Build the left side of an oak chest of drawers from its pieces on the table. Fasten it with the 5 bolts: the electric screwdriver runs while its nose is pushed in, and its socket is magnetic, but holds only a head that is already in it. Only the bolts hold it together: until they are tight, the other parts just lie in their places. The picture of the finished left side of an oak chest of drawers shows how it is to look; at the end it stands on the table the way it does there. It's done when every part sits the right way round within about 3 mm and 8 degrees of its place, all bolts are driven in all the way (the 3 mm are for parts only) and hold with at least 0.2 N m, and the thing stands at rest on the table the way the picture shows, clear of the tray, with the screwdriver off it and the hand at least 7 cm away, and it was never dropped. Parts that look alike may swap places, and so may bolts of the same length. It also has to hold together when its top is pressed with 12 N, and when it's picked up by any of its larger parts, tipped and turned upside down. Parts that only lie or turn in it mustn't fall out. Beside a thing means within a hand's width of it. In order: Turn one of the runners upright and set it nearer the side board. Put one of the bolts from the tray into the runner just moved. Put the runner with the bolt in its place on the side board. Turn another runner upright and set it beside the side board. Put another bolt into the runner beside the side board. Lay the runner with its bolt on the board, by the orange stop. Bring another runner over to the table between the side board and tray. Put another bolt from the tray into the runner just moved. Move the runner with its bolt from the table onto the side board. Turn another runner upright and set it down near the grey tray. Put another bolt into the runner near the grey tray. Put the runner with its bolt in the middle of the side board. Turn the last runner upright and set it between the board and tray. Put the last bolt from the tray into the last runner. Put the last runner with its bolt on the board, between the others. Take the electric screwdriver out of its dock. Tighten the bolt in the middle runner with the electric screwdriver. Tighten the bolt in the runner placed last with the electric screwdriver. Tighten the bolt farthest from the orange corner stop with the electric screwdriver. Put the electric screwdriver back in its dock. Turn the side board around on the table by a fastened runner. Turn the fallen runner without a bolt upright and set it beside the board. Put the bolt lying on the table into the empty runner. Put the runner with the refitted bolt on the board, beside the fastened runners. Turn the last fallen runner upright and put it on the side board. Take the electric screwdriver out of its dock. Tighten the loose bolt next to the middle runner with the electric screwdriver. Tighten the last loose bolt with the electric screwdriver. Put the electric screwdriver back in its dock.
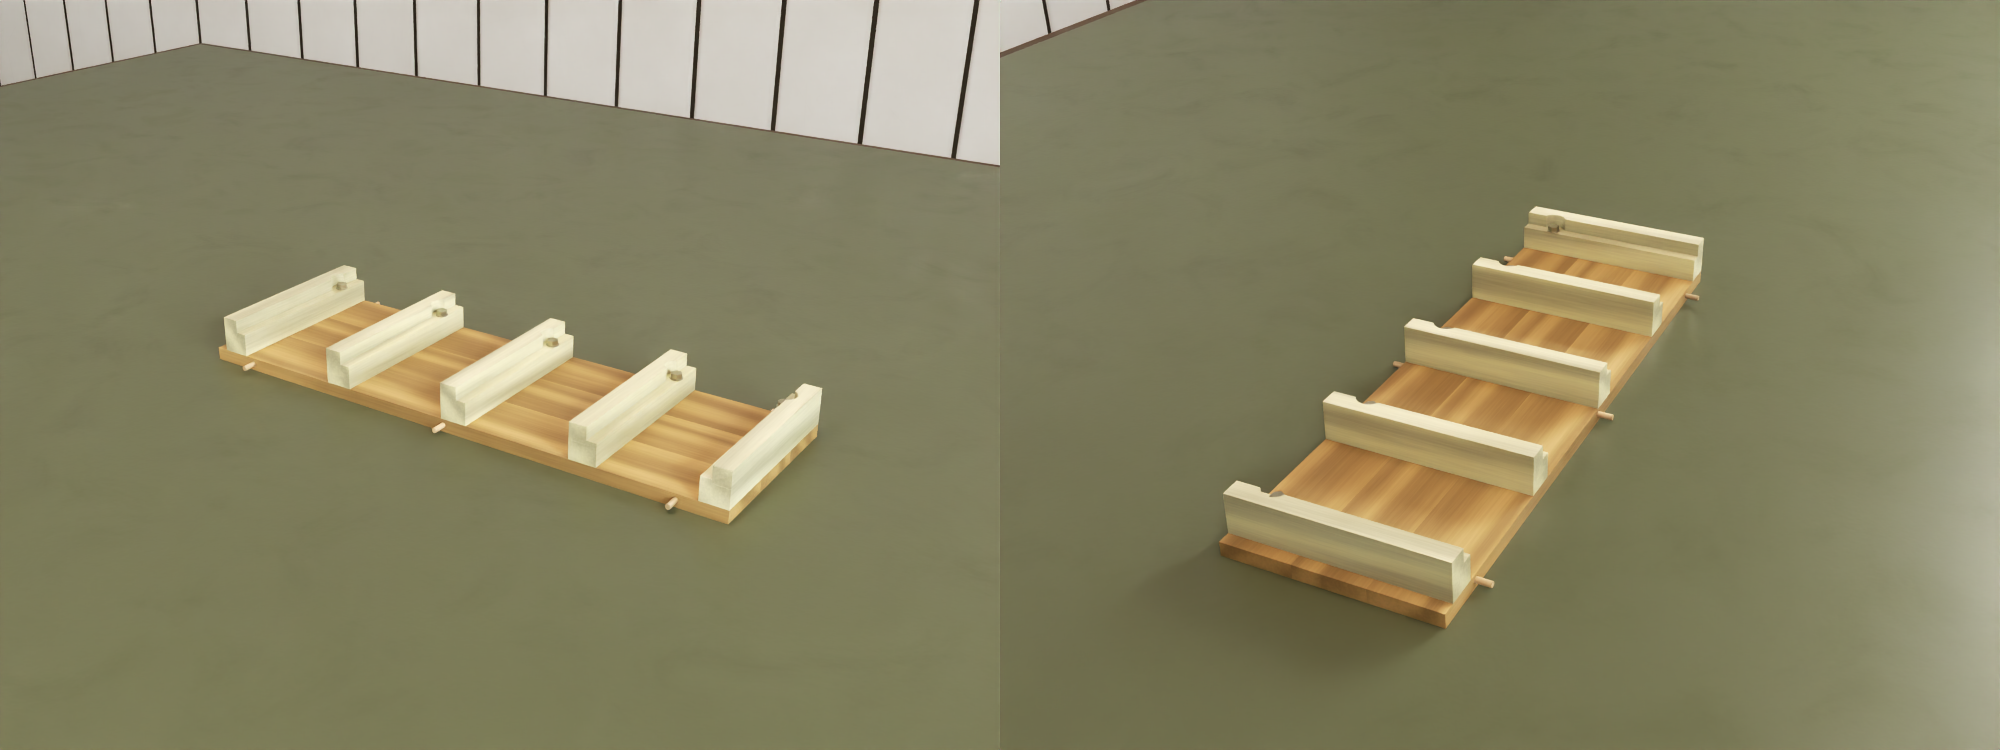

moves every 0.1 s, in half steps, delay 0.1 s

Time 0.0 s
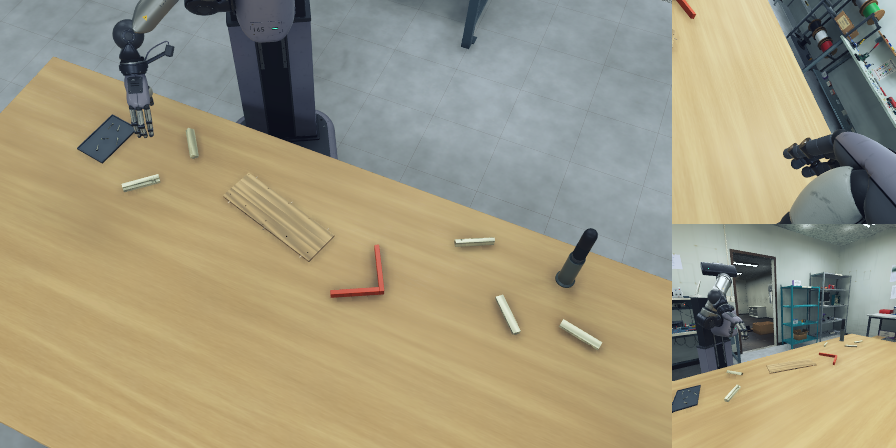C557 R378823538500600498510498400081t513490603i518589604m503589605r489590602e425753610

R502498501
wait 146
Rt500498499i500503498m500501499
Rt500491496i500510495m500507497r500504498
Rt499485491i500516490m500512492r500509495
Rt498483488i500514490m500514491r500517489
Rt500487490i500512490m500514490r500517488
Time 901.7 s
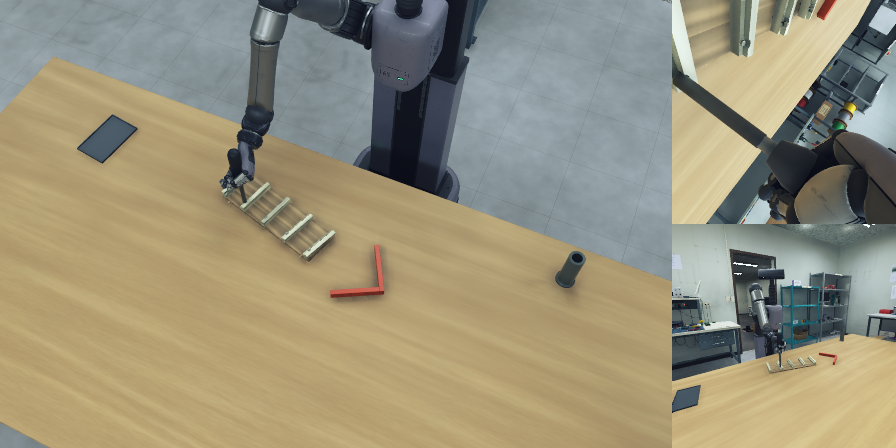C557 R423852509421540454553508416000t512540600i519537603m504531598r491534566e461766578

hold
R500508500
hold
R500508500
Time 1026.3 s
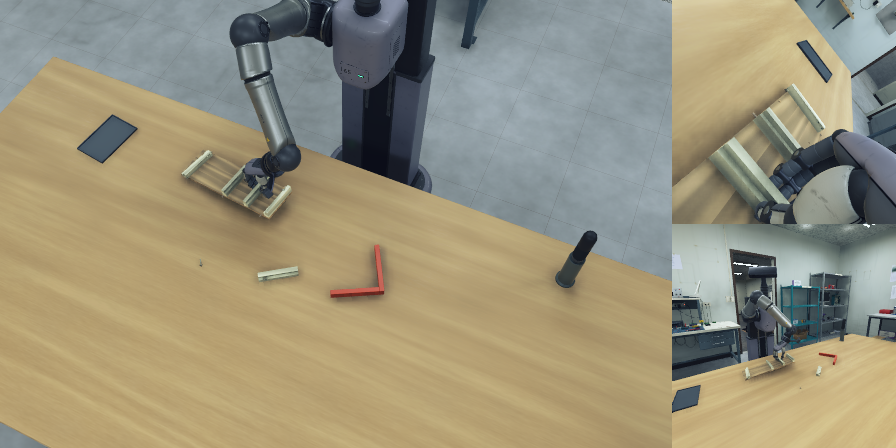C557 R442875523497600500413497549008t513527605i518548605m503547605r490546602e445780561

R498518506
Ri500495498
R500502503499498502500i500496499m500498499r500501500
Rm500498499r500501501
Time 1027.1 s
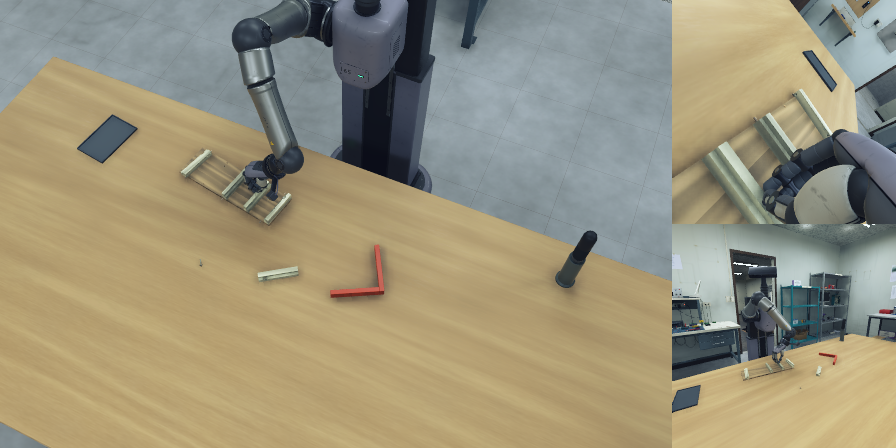C557 R441878524495600501411495545000t513537602i518545604m504543604r490543602e446781560

Ri499496499
Rt501504499
hold
Ri500496498m500499500r500499499
hold
hold
Rr500501500
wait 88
R501492498t500503499i500497499r500501500
R501480498t500499501i500499500m500502500r500503501
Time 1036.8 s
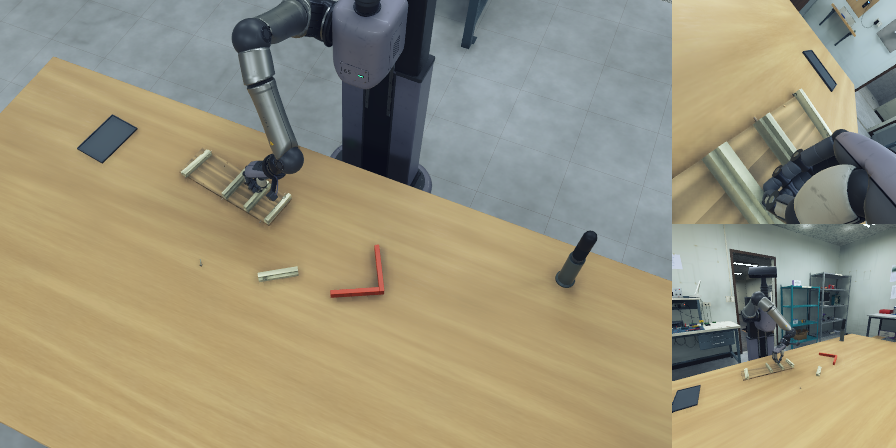C557 R441878524495600501411495546000t513537602i518544604m503543604r490543601e446781560

R501462498t500488502i500510501m500512501r500508500
R500444503500498500500t500477502i501520501m500522501r500518501
R496422505500492500500t500471502i500526501m500524501r499528500e492452537
R489402504497480500500t500470500i500529500m500523501r500526501
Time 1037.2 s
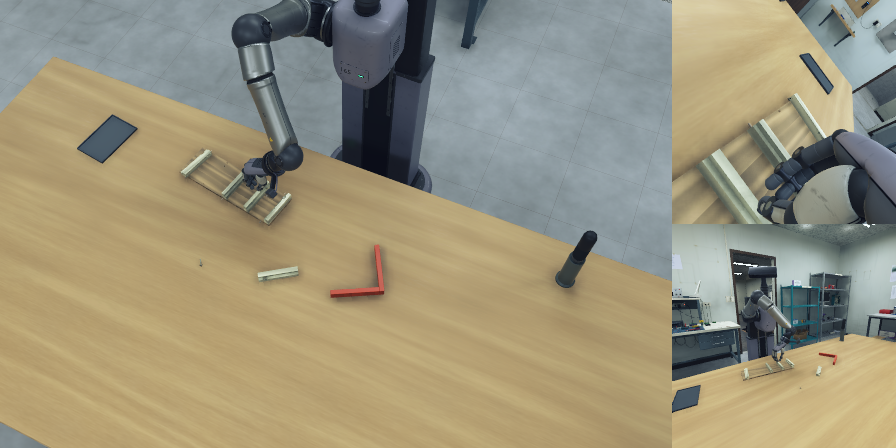C557 R441871524495600501411495545024t513522605i518558606m503558605r490555602e446775564

R476394502496466502500t500474499i499527498m500524500r500525500
R460396503493452502500t500473494i500527493m500526496r500523497e471434586
R448410503492442501500t499479492i500521491m500523493r500522494
R439428502493436500500t499485493
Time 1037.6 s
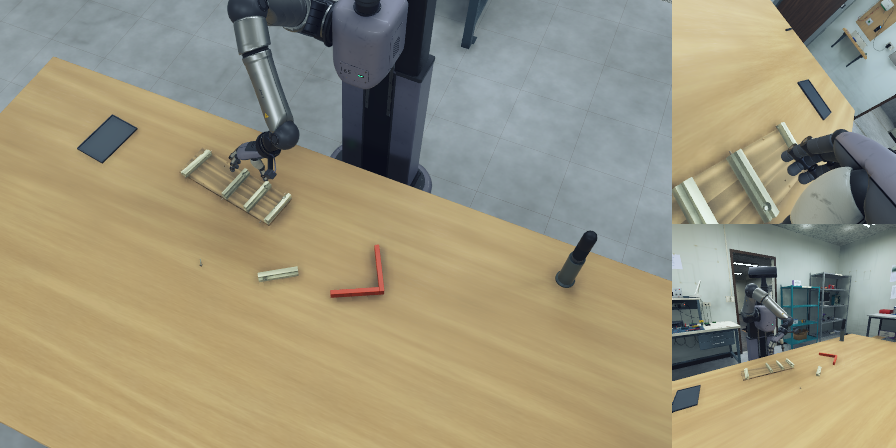C557 R436855524494600497404495527081t513488602i518593602m503589604r490588601e441765577

R432448501493434500500t498492495m500510495r500511494
R429466502491432498500t501497497e436492599
R426482502491432498500
R426494505490432497500
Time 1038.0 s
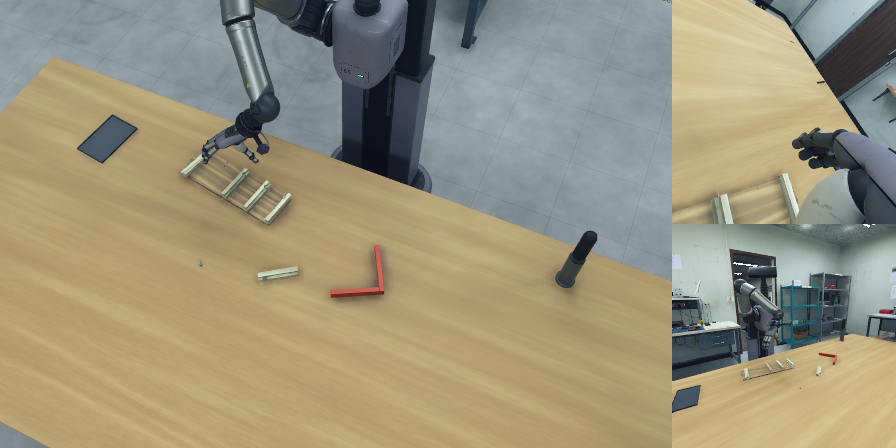C557 R424847524497600491401496490081t512477596i518602597m503602598r490602595e432762593

R426508505492432497500
R428522503492432497500t500499500
R430536503492434497500e435560574
R432550504492436494500
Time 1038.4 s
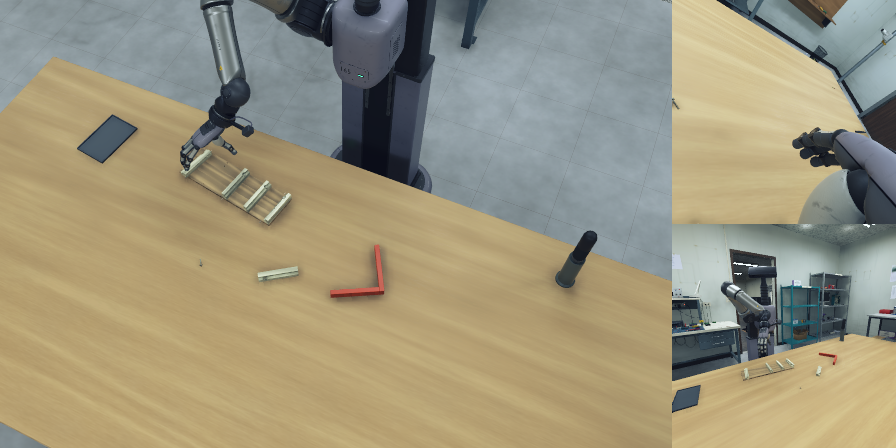C557 R411848525504599486412497453081t513478596i518602597m503602598r490603594e421768606

R438562503494440495500
R446570502494446495500
R458572499495456496500
R473570500498468496500
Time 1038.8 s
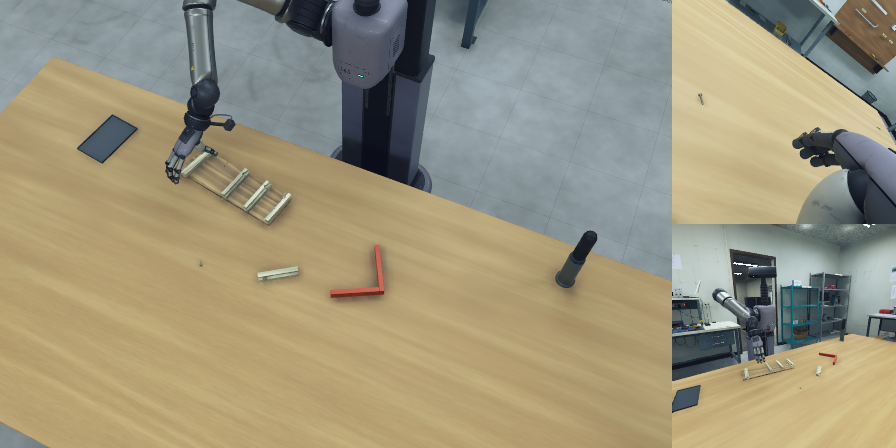C557 R400860525513598486434498425081t513477596i518602597m503602598r490603594e414778611

R484560498498478499500
R493550500498484499500
R497534500
R499518502
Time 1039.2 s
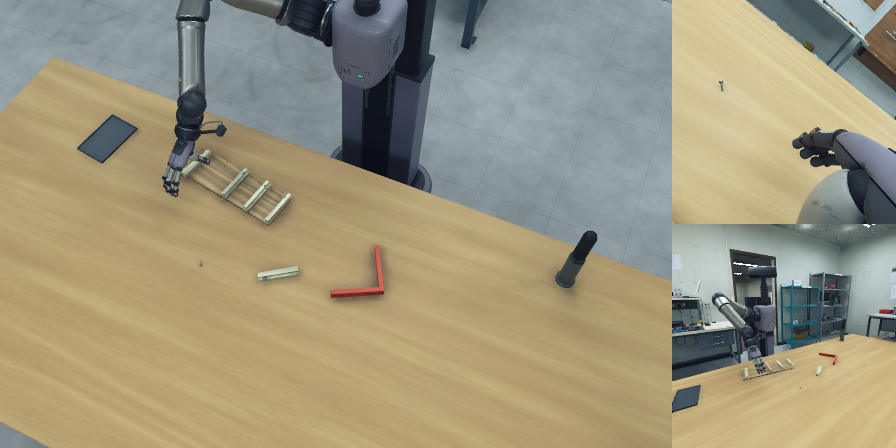C557 R398869524515598487442498418081t513477596i518602597m503602598r489603594e412782608

R500506500500498500500
hold
hold
hold
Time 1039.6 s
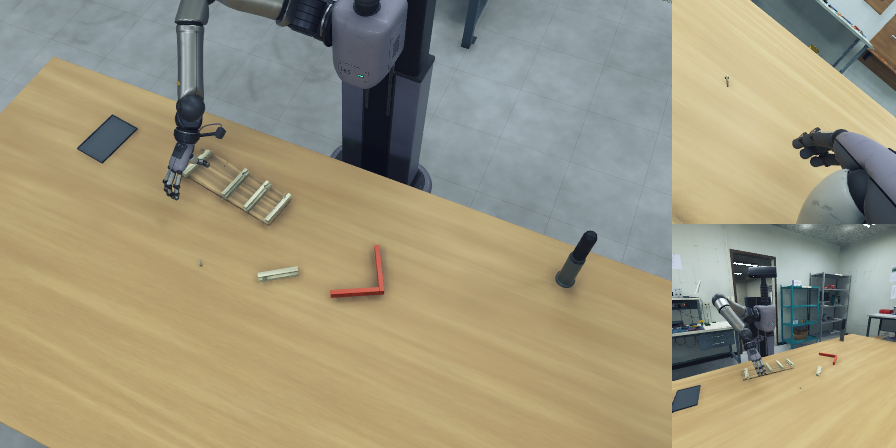C557 R397870524516598487443498418081t513477596i518602597m503602598r489603594e412783608

hold
B497498500
B488491500
R502498504 B475482500
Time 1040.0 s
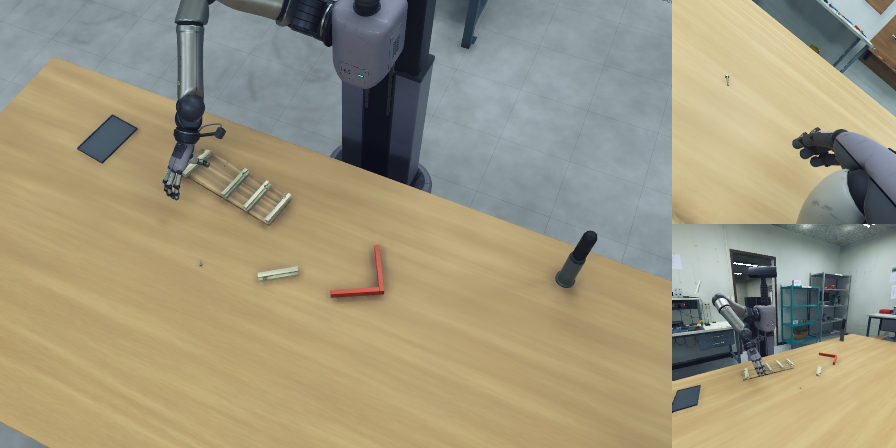C557 R397871526516598487443498418081t513477596i518602597m503602598r490603594e412783610

B464475500
B460473499
B464475499
B474482500
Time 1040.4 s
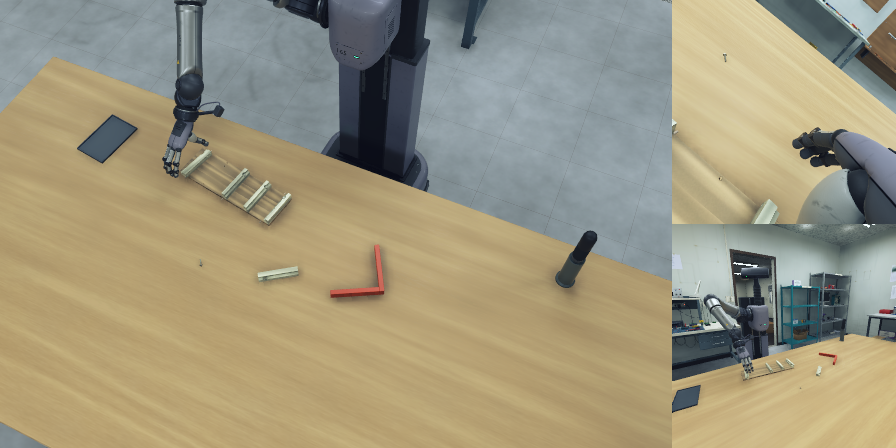C557 R394870547516598486443497418081t513477596i518602597m503602598r489603594e409783630

B488491500
hold
hold
hold
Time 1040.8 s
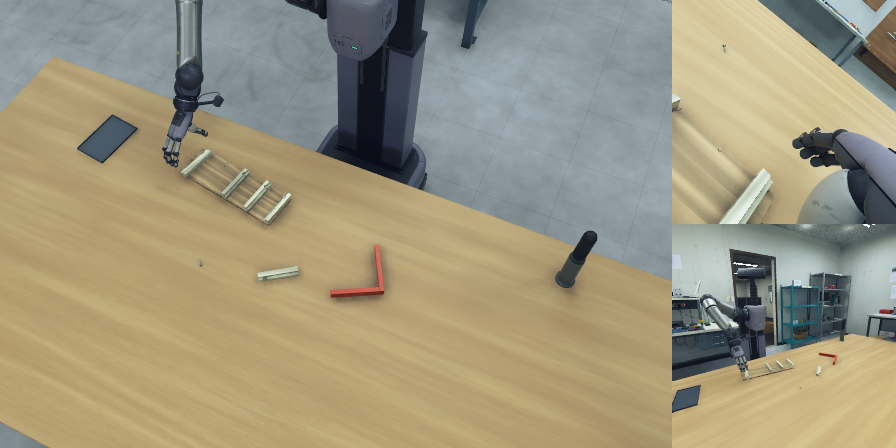C557 R394870549516598487443498418081t513477596i518602597m503602598r489603594e408783633

hold
hold
hold
hold
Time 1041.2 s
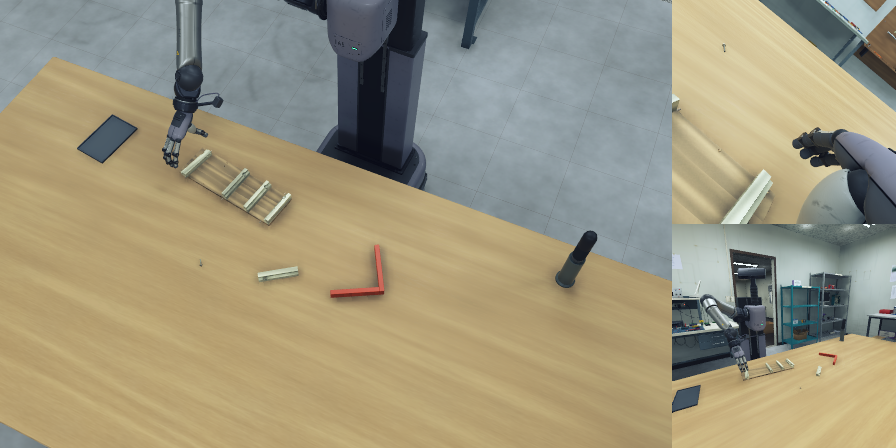C557 R394870550516598487443498418081t513477596i518602597m503602598r489603594e408783633

hold
R503498500
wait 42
R504508501500502500500
R507520500500504500500
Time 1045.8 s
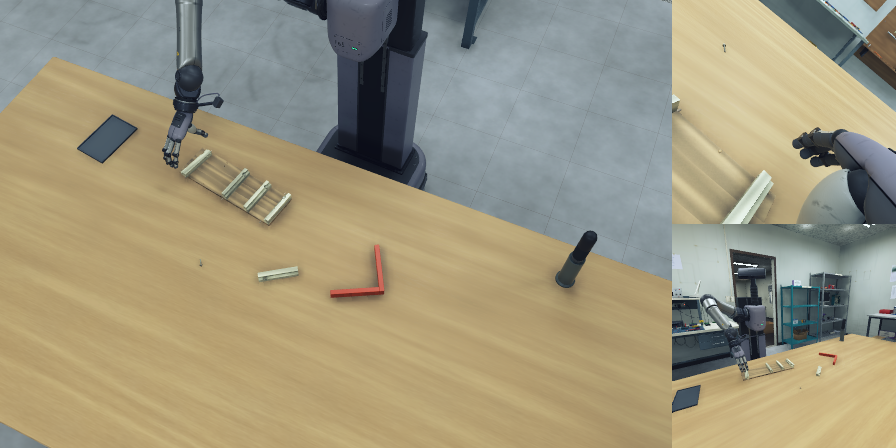C557 R394870550516598487443498418081t513477596i518602597m503602598r489603594e408783633

R510536500500508500500
R512546501500510500500
R509548502
R504542501500506500500
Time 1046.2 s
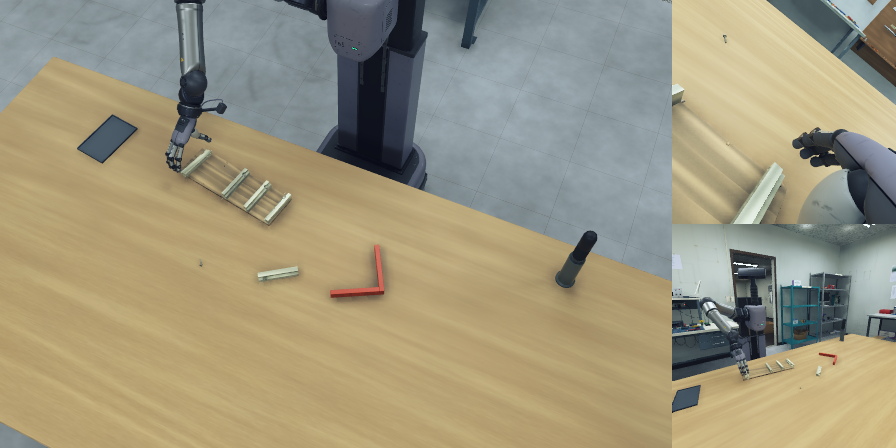C557 R395877550515598486439498420081t513477596i518602597m503602598r489603594e406789633

R503534500
R500524500
R500514500
hold
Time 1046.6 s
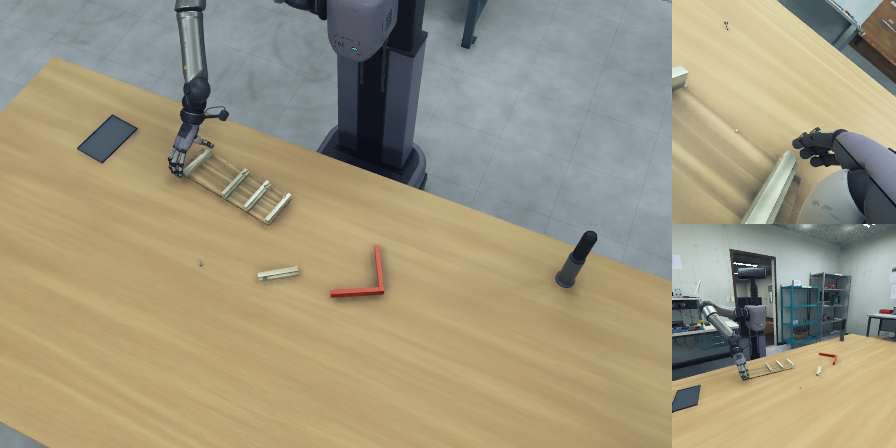C557 R395882550515598486438498421081t513477596i518602597m503602598r489603594e405793633

R503502500
R503500500t500502501i500495503m500496502r500497502
Rt500505503i500493504m500494503r500495503
Rm500495503
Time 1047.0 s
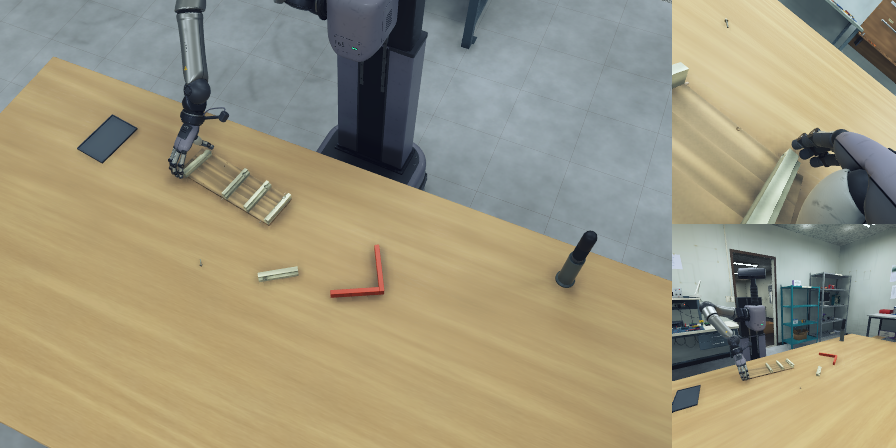C557 R395882550515598486438498421081t513480598i518597600m503598600r490599596e404794633

Ri500495503m500495503r500496503
Rm500496503r500496503
Rt500501501i500501500
Rt500501500i500499500m500501499r500494503
